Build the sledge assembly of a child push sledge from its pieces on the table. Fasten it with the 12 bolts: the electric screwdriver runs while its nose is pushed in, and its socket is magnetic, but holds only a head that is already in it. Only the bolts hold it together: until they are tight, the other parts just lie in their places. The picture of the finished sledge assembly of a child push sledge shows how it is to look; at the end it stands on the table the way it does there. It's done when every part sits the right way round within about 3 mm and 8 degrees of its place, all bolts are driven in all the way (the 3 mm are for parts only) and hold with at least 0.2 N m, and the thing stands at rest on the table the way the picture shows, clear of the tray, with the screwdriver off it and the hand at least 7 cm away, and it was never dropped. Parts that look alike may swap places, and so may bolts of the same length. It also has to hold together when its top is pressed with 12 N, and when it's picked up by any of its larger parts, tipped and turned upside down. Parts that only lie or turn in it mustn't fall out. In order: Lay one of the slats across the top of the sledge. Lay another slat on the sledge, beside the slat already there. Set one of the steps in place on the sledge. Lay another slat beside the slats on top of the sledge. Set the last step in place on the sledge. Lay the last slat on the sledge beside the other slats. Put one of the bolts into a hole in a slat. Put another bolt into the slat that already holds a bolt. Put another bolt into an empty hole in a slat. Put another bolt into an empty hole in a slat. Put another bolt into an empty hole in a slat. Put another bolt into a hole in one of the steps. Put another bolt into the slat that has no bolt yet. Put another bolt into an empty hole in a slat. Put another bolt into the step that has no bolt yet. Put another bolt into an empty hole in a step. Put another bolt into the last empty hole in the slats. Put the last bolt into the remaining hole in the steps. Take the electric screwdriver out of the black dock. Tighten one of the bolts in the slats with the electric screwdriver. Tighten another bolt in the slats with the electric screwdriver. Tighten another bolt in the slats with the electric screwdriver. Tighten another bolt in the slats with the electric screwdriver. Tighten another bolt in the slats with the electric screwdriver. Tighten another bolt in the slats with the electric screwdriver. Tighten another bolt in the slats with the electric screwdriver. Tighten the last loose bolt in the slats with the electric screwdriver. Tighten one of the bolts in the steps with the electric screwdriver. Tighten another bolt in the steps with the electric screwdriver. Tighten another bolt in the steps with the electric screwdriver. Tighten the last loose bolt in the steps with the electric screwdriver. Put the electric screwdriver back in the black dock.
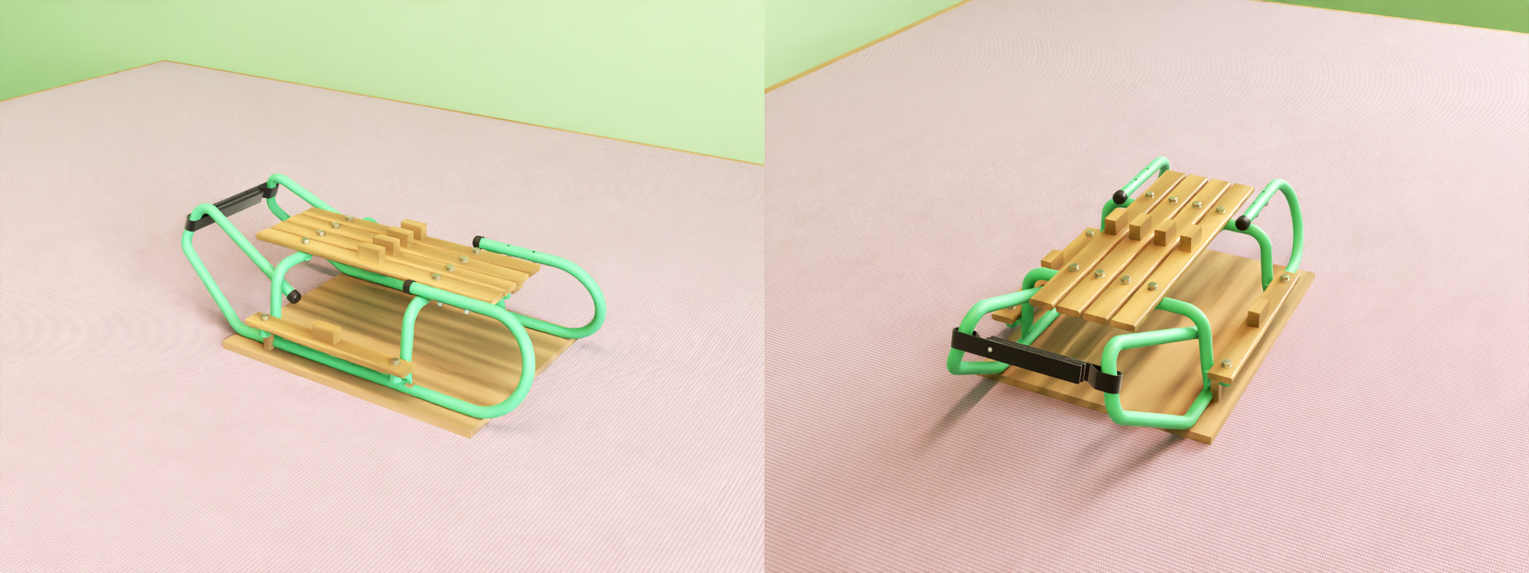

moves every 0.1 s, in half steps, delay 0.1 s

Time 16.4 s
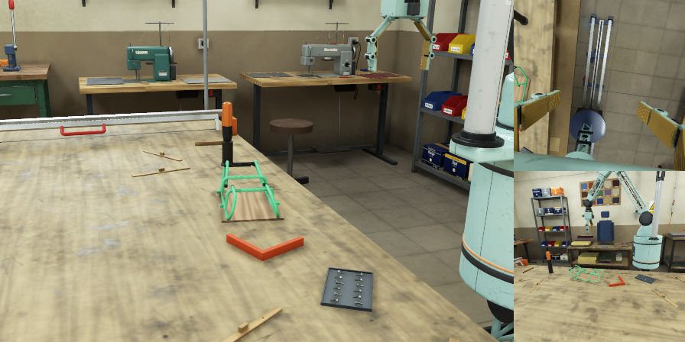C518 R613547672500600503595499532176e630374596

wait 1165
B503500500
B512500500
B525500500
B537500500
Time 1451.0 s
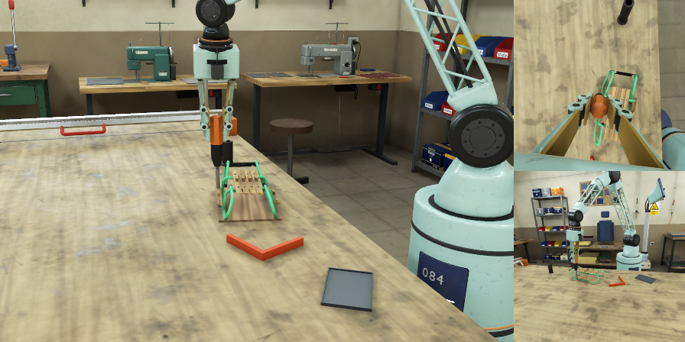C518 R472585615498599517599499515033e557425573

hold
hold
R501506501
hold
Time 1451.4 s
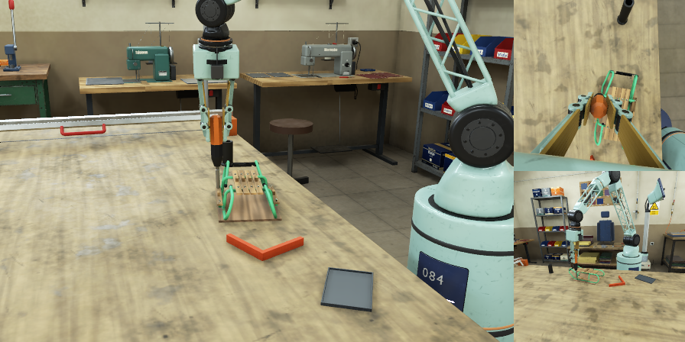C518 R472585615499599517599499515033e557425573

hold
hold
hold
hold
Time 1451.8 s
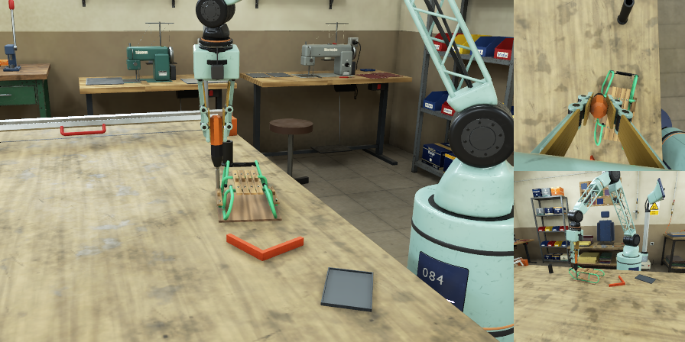C518 R473586615498599516599499515033e557425573

hold
hold
hold
R500506503
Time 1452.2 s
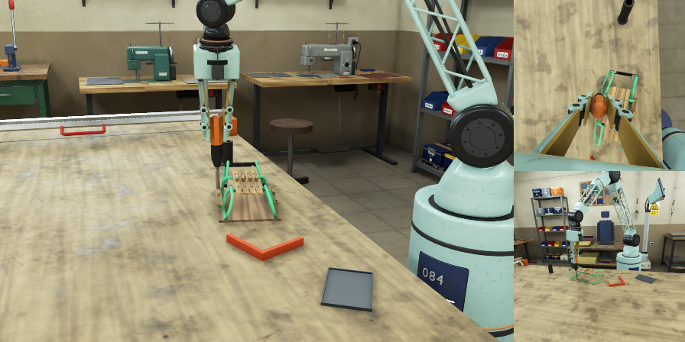C518 R473586615498599517599499515033e557425573

hold
hold
R500504500
hold
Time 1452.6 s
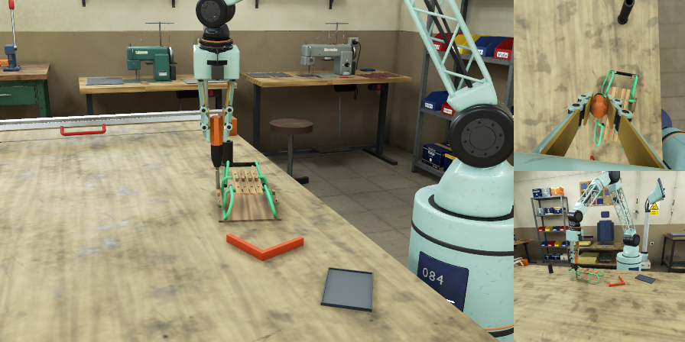C518 R473586616498599517599499516033e556425573

hold
hold
hold
hold
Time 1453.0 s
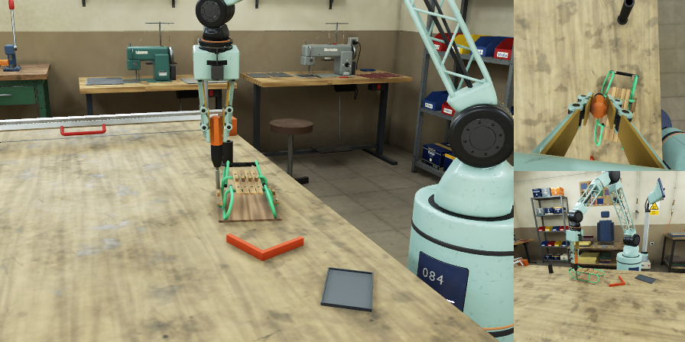C518 R472586616499599517599499515033e556425573

hold
hold
hold
hold
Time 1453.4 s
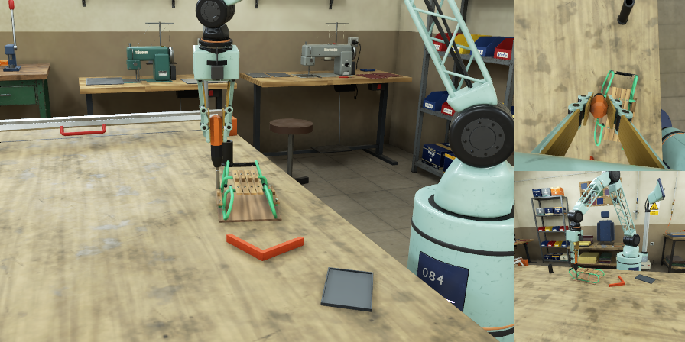C518 R472586616499599517599499515033e556425573

hold
hold
hold
hold
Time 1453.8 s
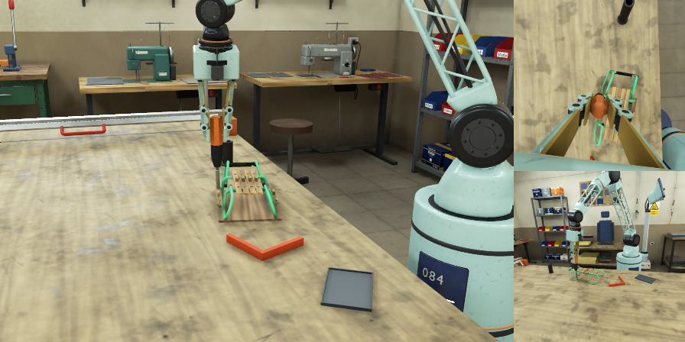C518 R472586616499599517599499515033e556425573

hold
hold
hold
hold
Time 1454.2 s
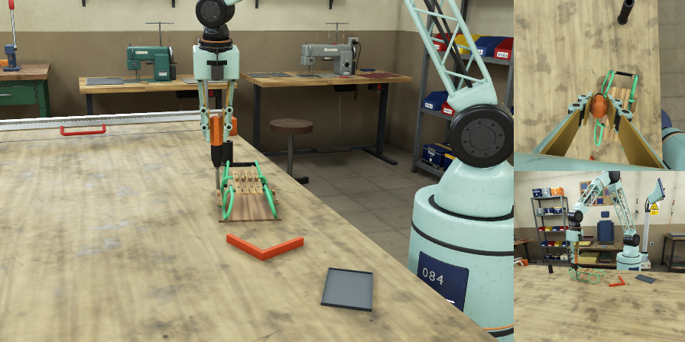C518 R472586616499599517599499515033e556425573

R501500501
R501498501
R500498500
R500500500
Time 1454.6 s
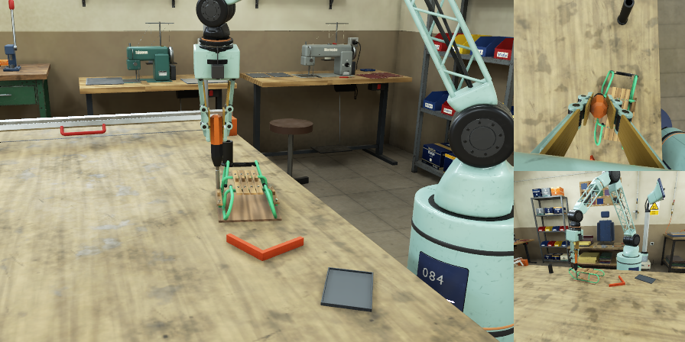C518 R473585616498599517599499515033e557425573

hold
hold
hold
hold
hold
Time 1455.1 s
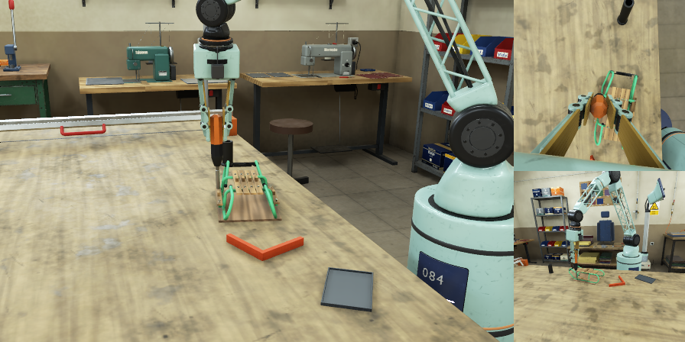C518 R473585616498599517599499515033e557425573

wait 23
R499502507499500499500
R497502516494500497500
R497504524491500498500
R499504526492500500500
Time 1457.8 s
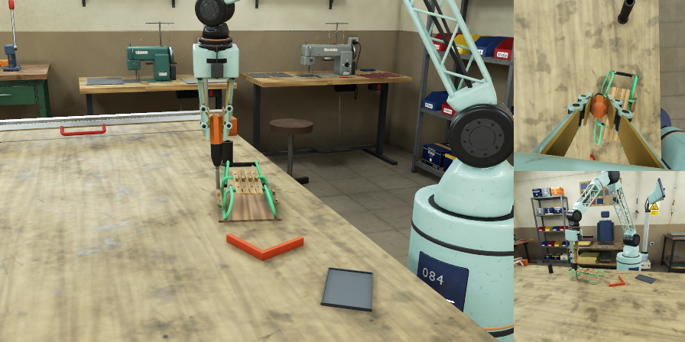C518 R472585618500599512599498515033e555426577

R499504526492500500500
R499504526493500499500
R496504526493500499500
R499506526492502500500
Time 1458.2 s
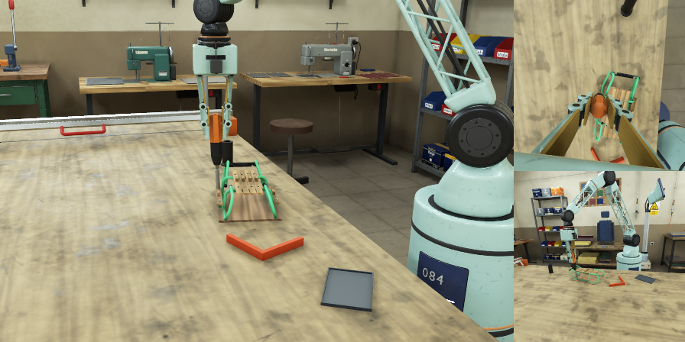C518 R472586622501600501599499516033e554429583

R497506527492502500500
R496506526490500499500
R497508524490500499500
R497508524490500502500
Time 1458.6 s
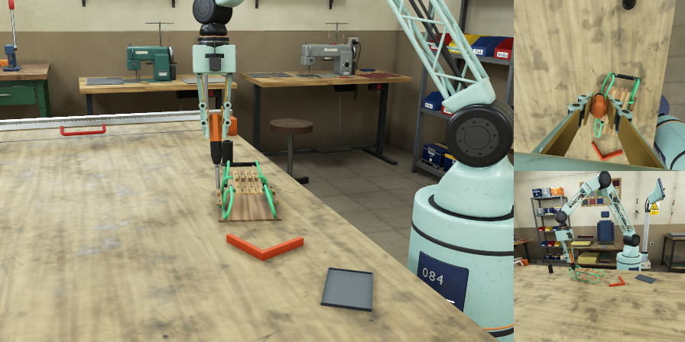C518 R471587627503599490599499515033e550433592

R498508523490500502500
R497508521490500502500
R498508520492502500500
R498508517493502502500
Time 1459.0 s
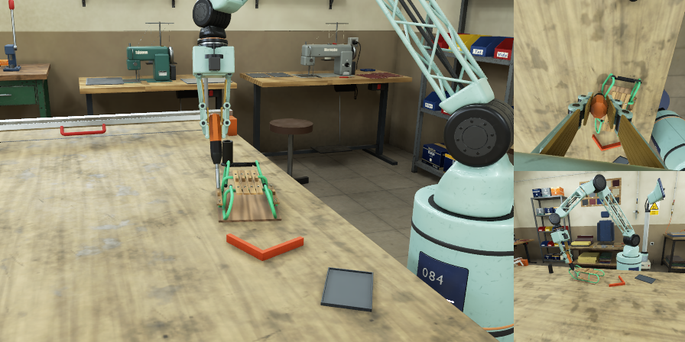C518 R470588633504597476599500516033e546440603

R498508514494500500500
R498506509496500502500
R500500503
R503496497
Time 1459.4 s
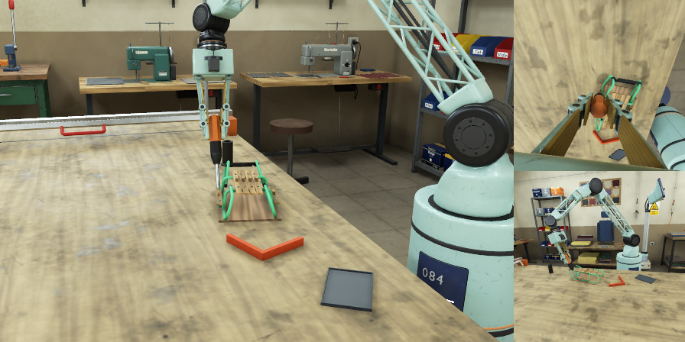C518 R470590636504595469599500515033e545443607

R500492497
R499490499500500500500
R498478496
R502468486500500500500
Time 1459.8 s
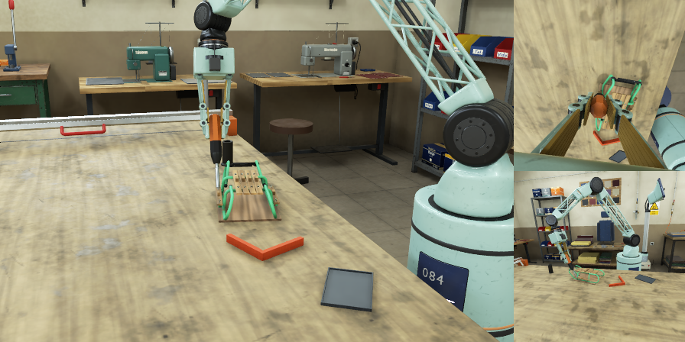C518 R470588635504596471599501515033e546442605

R504474463
R504490442504500501500
R503496433506500500500
R505494435506500500500
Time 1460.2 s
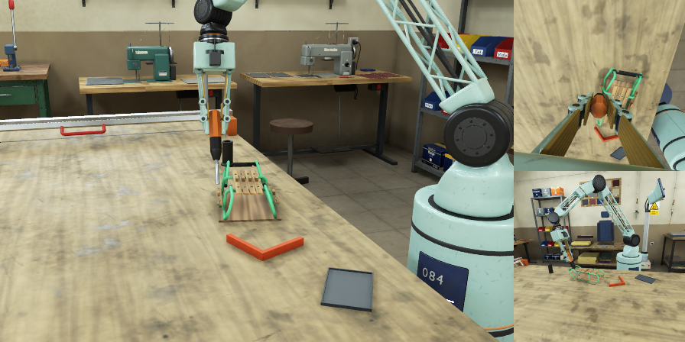C518 R471585626503596474599501515033e549436597

R504494439
R504496442500500500500
R503496452500500500500
R503496460500500500500
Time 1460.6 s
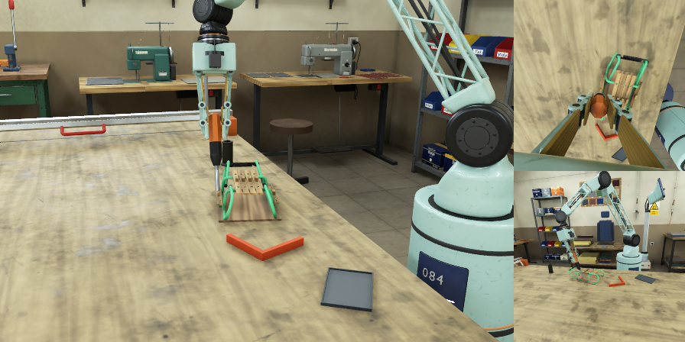C518 R472584614503597477599501515033e551432590

R501498474
R502498486
R501498493
R500496497500500500500
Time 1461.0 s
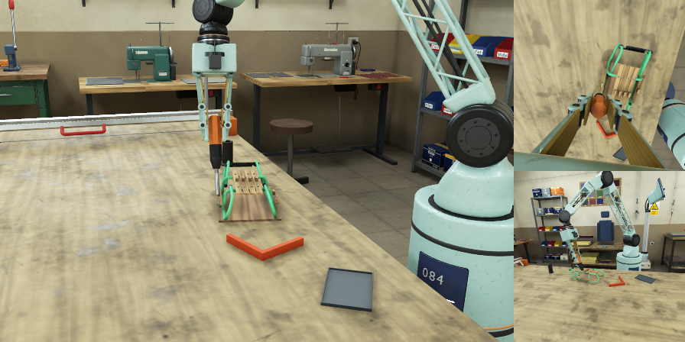C518 R472584607503597477599501515033e552430586

hold
hold
hold
hold
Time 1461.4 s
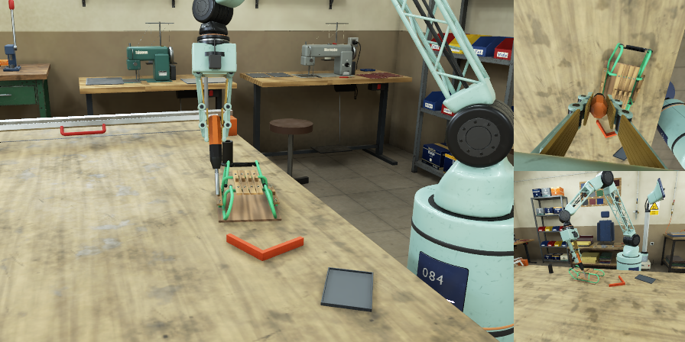C518 R472584607503597478599501515033e552430586

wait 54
R501498499
R504502493
R506504487
R506504487
R505504491
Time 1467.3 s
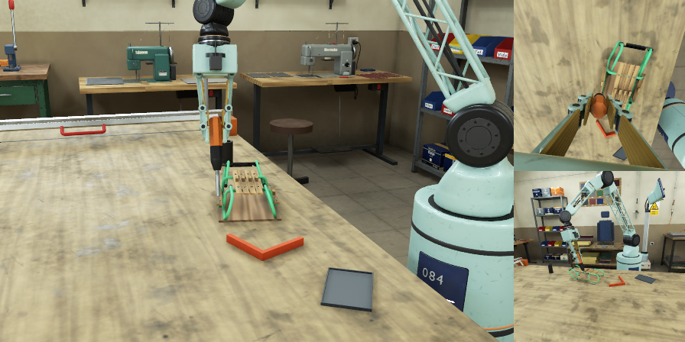C518 R473585605502598478599501515033e553430585

R503504494
R501504499
R500502500
R501500499
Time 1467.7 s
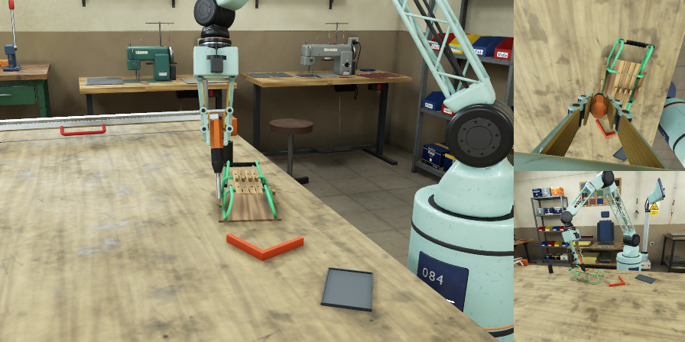C518 R474587604503598478599501515033e552430585

R501498496
R501498496
hold
R501498496
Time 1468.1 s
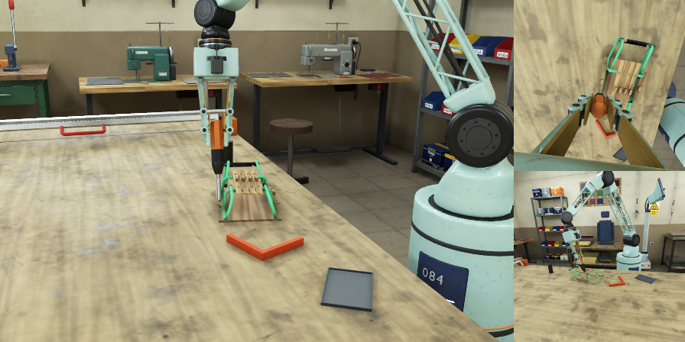C518 R474587603502598478599501515033e552430584

R502496491501500499500
R503494484506500500500
R505492480510498501500
R504492477511498499500
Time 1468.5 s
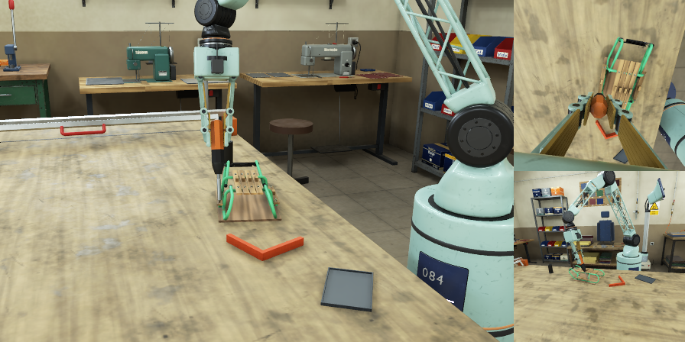C518 R474586601501599483599501515033e555427579

R503494476513500498500
R503494473514500499500
R503492473516500501500
R504494474514500499500
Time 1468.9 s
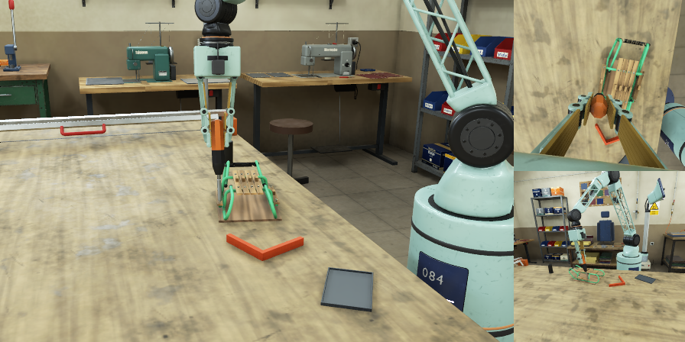C518 R475585596500600496599500515033e558423570

R503494476511498499500
R503496476511500499500
R503496476513500501500
R503496476511500499500
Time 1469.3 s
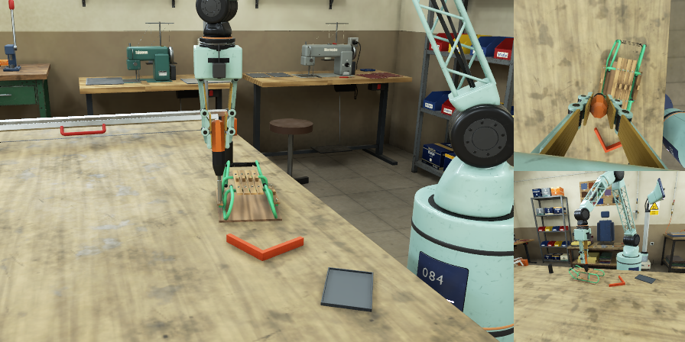C518 R475584591499600508599499515033e561421563

R502496483508500500500
R501498490506500500500
hold
R500498500500500500500
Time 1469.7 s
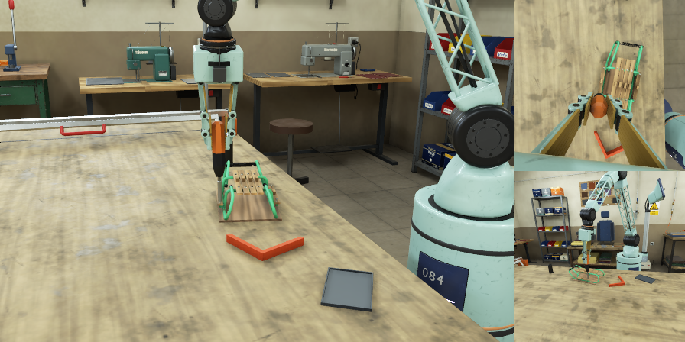C518 R476584588499599516599499515033e561420560

hold
hold
hold
R500500500
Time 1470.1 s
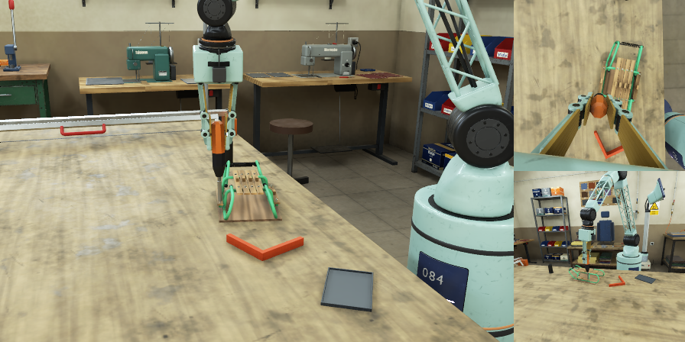C518 R476584588499599516599499515033e561420560

hold
hold
hold
hold
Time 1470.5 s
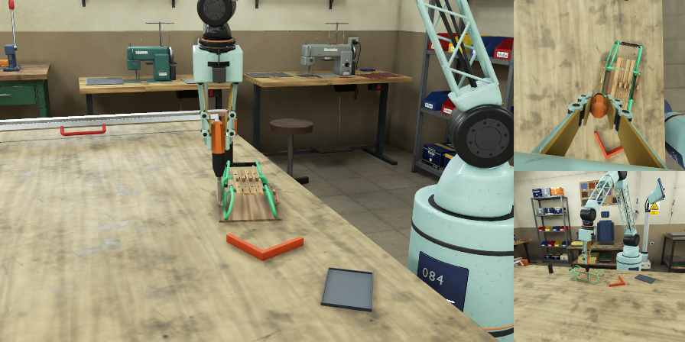C518 R476584588499599516599499515033e561420560

hold
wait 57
R501504501
R501506501
R500508500
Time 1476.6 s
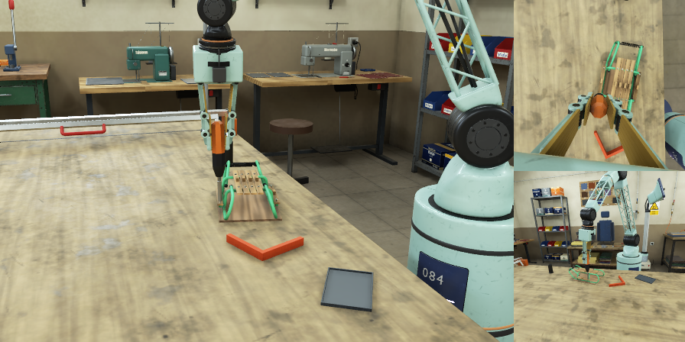C518 R476584588499599515599499515033e561420560

R500506500
R500508500
hold
hold
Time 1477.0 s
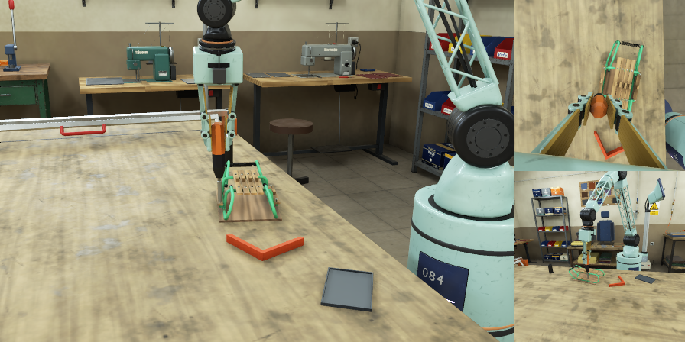C518 R476585588499599515599498515033e560421560

hold
hold
hold
hold
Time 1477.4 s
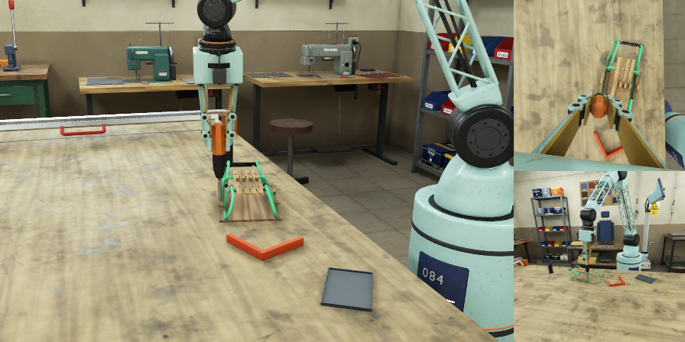C518 R476585588499599515599498515033e560421560

hold
hold
hold
R499506501
